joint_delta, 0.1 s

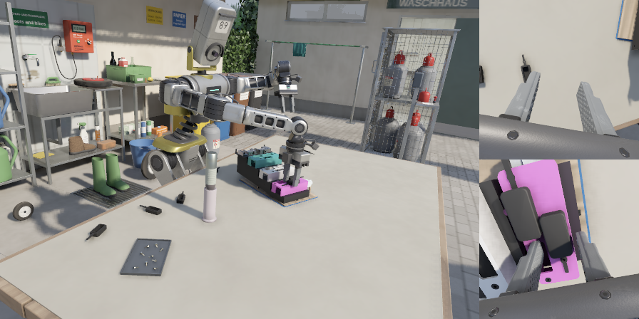R joints 87 20 -97 51 -87 82 -35, 590 -179 75, 0 -1 -100, 91 -41 0, 40. L joints 95 70 -70 126 -83 91 28, 387 238 259, 29 -17 -94, -50 -87 0, 45. Torso joints 347. Base. Camera 960 -1260 526, -46 83 -32, 86 50 7

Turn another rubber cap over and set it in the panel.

R500501501500500499500500
